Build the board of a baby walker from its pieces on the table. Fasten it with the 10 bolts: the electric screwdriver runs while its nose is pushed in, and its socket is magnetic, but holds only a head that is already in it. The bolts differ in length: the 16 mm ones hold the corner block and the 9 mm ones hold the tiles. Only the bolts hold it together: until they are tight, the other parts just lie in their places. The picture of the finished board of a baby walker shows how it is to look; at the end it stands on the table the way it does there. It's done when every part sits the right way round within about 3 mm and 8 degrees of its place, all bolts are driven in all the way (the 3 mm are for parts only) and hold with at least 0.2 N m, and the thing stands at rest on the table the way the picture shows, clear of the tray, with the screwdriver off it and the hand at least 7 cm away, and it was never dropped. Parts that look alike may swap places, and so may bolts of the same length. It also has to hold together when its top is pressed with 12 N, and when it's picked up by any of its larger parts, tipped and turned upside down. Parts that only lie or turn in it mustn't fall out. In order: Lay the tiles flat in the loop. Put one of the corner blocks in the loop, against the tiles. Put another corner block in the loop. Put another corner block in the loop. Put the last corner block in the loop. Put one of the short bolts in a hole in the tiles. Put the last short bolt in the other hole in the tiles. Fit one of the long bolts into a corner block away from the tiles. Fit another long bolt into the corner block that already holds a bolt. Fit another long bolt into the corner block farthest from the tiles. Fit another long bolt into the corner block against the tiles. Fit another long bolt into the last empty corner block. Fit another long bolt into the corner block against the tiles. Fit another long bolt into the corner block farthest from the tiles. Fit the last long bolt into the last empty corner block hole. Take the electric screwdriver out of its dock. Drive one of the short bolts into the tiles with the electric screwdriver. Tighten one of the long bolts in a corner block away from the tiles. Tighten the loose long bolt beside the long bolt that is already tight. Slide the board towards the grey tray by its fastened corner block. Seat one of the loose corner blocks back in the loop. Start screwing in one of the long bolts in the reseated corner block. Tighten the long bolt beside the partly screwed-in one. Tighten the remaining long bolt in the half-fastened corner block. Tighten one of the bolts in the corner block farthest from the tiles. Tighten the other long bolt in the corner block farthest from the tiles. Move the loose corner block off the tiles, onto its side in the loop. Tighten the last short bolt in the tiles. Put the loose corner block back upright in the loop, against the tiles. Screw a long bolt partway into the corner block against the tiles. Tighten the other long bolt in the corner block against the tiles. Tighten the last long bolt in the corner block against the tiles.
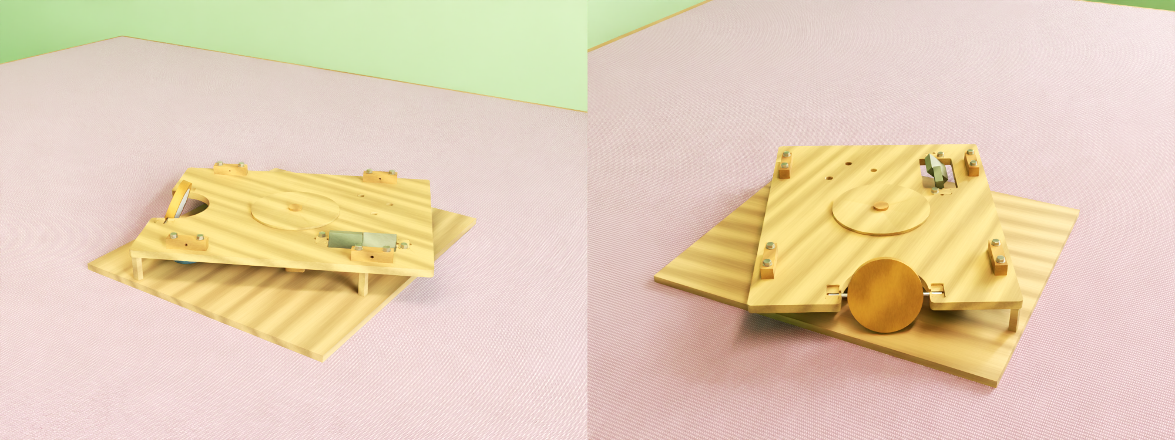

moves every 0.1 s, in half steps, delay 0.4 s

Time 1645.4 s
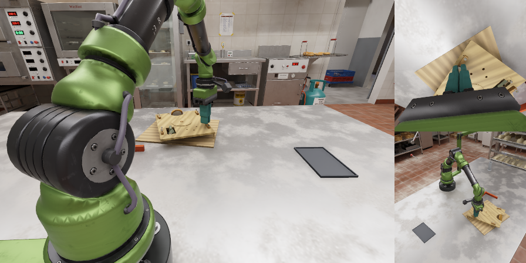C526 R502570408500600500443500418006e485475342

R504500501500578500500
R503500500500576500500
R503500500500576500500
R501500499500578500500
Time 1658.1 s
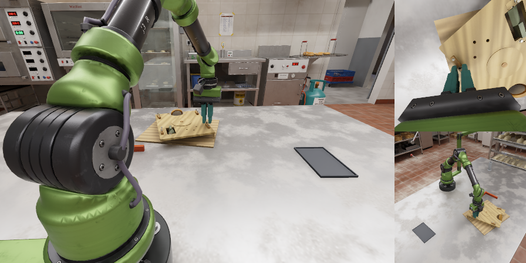C526 R504570409500600500401500513011e478476345

R497500497500422500500
R497500497500422500500
R497500497500424500500
R497500497500424500500
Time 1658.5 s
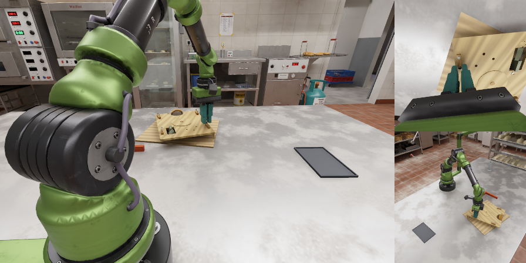C526 R503570409500600500410500457011e482476344

R497500497500422500500
R500500497500422500500
R500500494500422500500
R500500494500422500500
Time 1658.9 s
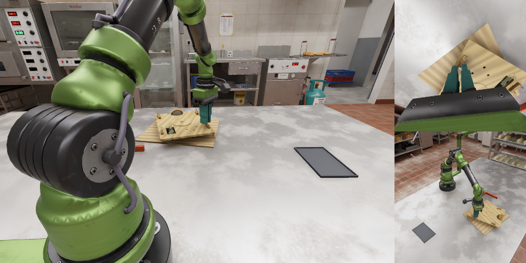C526 R502570408500600500447500415011e485475342

R500500494500424500500
R500500494499424499500
R500500497500426500500
R501500499500440500500
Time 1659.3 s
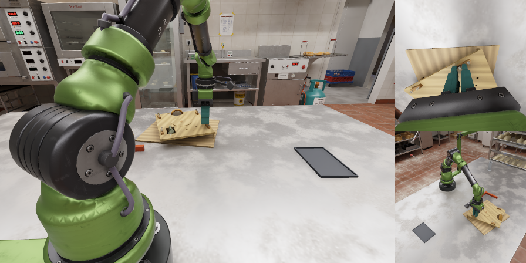C526 R502570407500600500502500400011e489475340

R501500499500458500500
R501500499500478500500
hold
hold
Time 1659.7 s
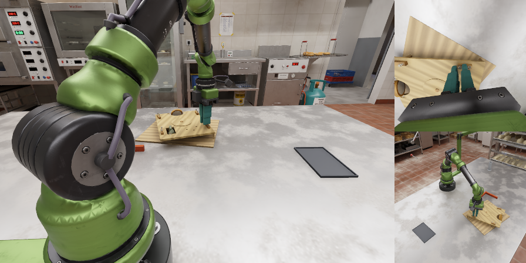C526 R502570407500600500553500416011e492476339

hold
hold
hold
hold
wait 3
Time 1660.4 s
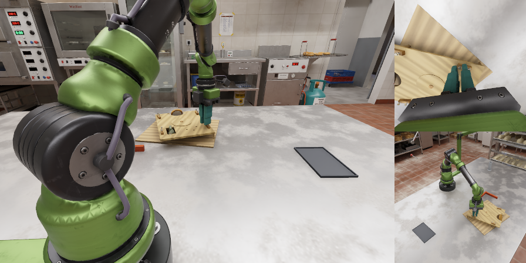C526 R502570406500600500565500424011e493476338

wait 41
R500500500500500500497
hold
hold
R500500500500500500508
R500500500500500500497
hold
hold
R500500500500500500497
hold
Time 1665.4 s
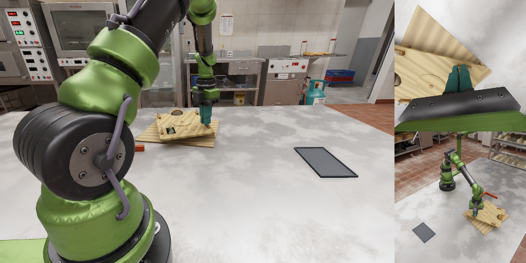C526 R502570406500600500565500424007e493476338

hold
R499500501500508500500
R499500501500522500500
R499500501500542500500
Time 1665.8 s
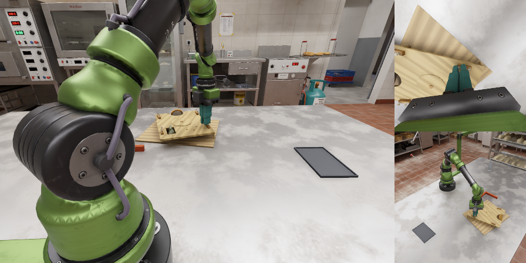C526 R502570406500600500565500424006e493476338

R497500503500562500500
R497500503500574500500
R499500504500578500500
R499500504500578500500
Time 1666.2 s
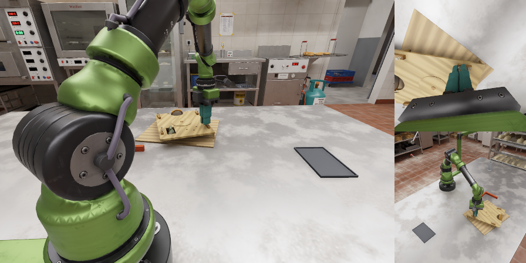C526 R502570406500600500556500417006e493476339

R500500506500578500500
R502500504500578500500
R502500504500578500500
R503500503501576499500
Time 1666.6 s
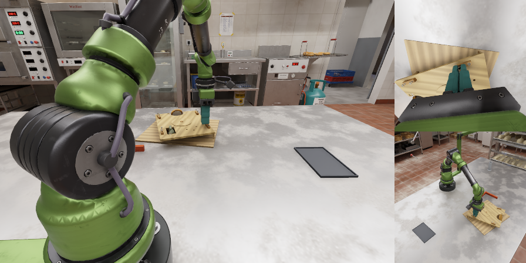C526 R502570407500600500505500400006e489475340

R503500503501576499500
R504500501500578500500
R504502501500578500500
R503502500500578500500
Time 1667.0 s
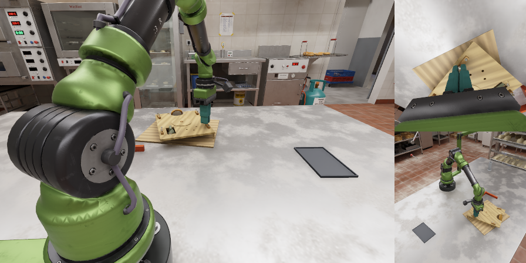C526 R502570408500600500450500413006e486475342

R504502498500578500500
R504502498500578500500
R504500498500576500500
R504500498499576501500
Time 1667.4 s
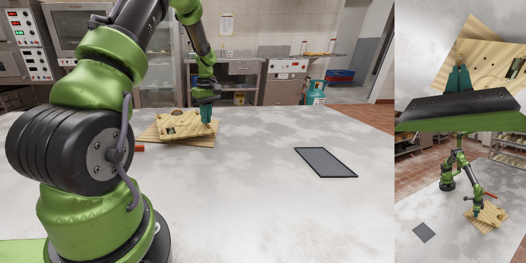C526 R503570409501600500411501454006e483475343

R504500498499578501500
R504500498500578500500
R503500497500578500500
R503500497500578500500
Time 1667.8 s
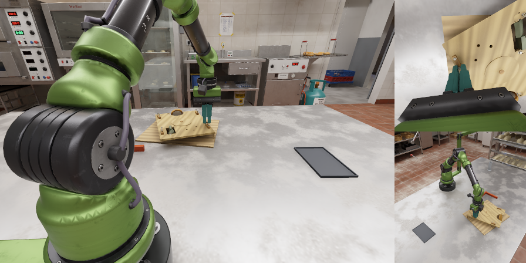C526 R503570409501600501400501509006e479476344

R501500496500578500500
R501500496500576500500
R501500496499576501500
R501500496499578501500
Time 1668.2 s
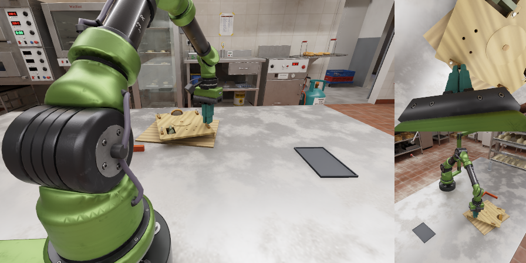C526 R504570409500600500422500562006e476476346

R500500494500578500500
R498502496500568500500
R500502497500554500500
R499502499500534500505
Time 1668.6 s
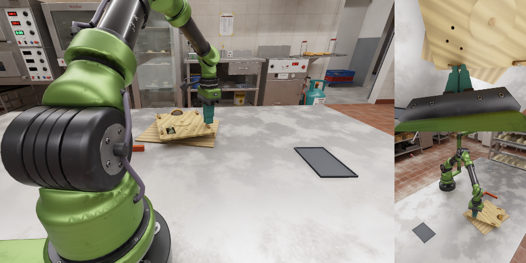C526 R505570408500600500468500595006e472477347

R500502500500514500500
hold
R500502500500500500500
R500500500
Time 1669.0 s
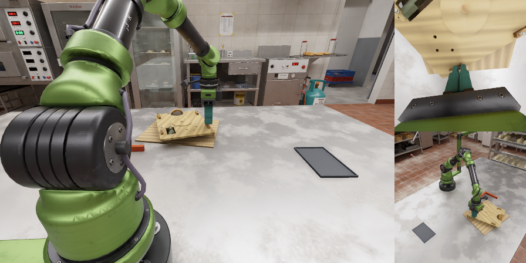C526 R505570407500600500513500599006e468477348

hold
R499498501500490500500
R500498503500476500500
R500500503500458500500
